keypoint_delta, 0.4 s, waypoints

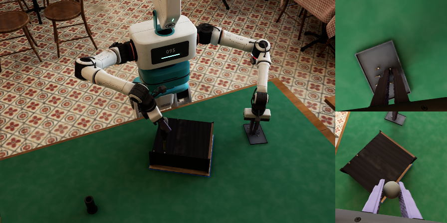R -26 1093 990, 38 91 15, 37 0 -93, 33. L 444 1384 1205, 0 100 4, -100 0 9, 10. Base. Camera 2160, -1 71 70, 100 2 0

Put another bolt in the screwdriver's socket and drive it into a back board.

R500499500513500469488500530 L501503501509500498489500500 B500500500
